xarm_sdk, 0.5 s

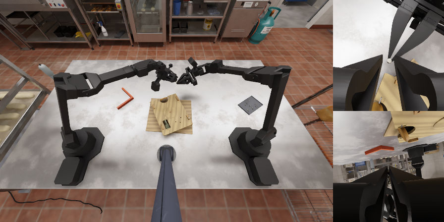R 428 -74 881, -24 90 -37, -97 -21 13, 2. L 425 -51 908, 29 -58 -76, -73 -65 22, 15. Head 0 60. Camera -93 0 1412, 50 0 -87, 0 -100 0
right.set_servo_cartesian([428.1, -74.5, 880.9, 159.9, 67.1, -96.5])
right.set_gripper_position(23)
left.set_servo_cartesian([424.6, -50.9, 907.7, 163.5, -37.7, -37.9])
left.set_gripper_position(194)
head.move(0.0, 59.9)

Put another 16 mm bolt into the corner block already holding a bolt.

right.set_servo_cartesian([428.0, -74.5, 880.8, 159.8, 67.0, -96.6])
right.set_gripper_position(0)
left.set_servo_cartesian([425.1, -54.5, 901.7, 163.5, -37.5, -38.0])
